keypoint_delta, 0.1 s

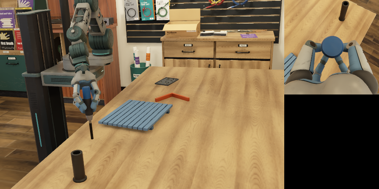R -244 486 1293, 17 77 -62, -82 46 34, 31, tips 0 -24 156, 25 0 156, 0 25 157, -25 0 157. Base. Camera 1400, -2 32 95, 100 5 0

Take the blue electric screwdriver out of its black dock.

R501508501488507505512494495t500513495i479501490m498476488r524501488 B500500500
